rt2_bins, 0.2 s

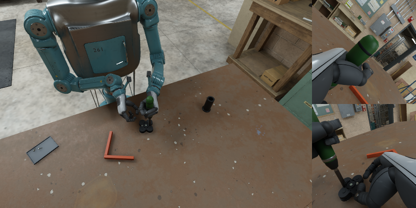R 453 28 50, 57 59 -57, 72 -69 0, 6, tips 18 32 107, 18 62 108, 6 44 74. L 514 10 159, 26 -97 -5, -96 -26 9, 0, tips 35 -64 103, 20 -38 67, 5 -38 66. Base. Camera 893 -102 744, -54 28 -79, 43 90 3

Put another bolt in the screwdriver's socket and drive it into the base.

0 122 118 134 127 129 126 240 128 128 128 128 128 128 128 128 128 132 126 131 130 134 129 255 128 128 128 128 128 128 128 128 128 128 128 128
